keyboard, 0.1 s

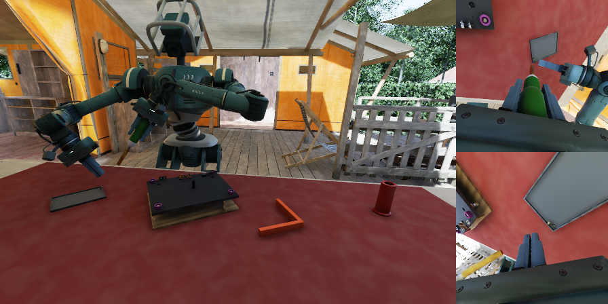R -452 300 691, 51 85 14, -85 52 -3, 2. L -319 169 728, -56 82 -12, -80 -58 -19, 34. Base. Camera 370, 1 30 95, 100 -2 0

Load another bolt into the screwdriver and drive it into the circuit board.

R> d3 r2 w3 i5 e6 x2 L> x34
